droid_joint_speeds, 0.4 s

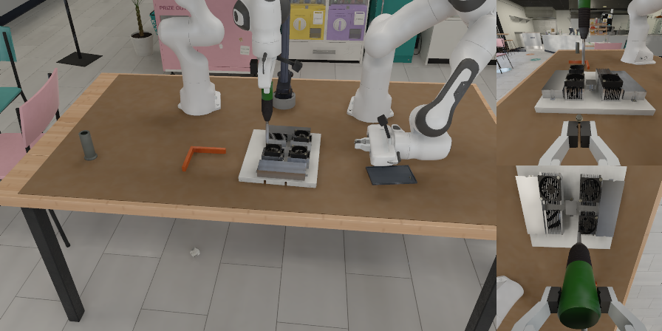R joints 5 -8 37 131 6 54 -53, 432 -25 298, 0 2 -100, 100 0 0, 37. L joints -78 55 53 140 42 59 29, 450 279 104, -1 -100 -1, -100 1 0, 2. Camera 1746 107 939, -80 -12 -59, -13 99 -3

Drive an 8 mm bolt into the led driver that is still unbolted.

[0.00, 0.01, 0.00, 0.01, -0.01, -0.02, 0.00, 1.00, 0.00, 0.00, 0.00, 0.00, 0.00, 0.00, 0.00, 0.95]
